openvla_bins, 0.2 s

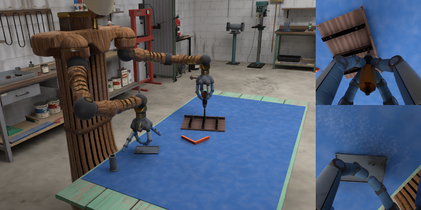R -93 240 1776, 4 94 33, -70 -21 68, 6, tips 0 -13 163, 146 0 157, 0 13 163, -146 0 158. L 350 -55 2173, 4 96 29, -26 -28 93, 24, tips 0 21 179, 21 0 178, 0 -23 179, -21 0 178. Base. Camera 866, -3 -94 -33

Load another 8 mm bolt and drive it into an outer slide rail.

128 128 128 128 128 128 7 128 128 128 128 128 128 128 128 128 128 128 128 129 128 129 128 128 128 12 128 128 128 128 128 128 128 128 128 128 128 128 128 128 128
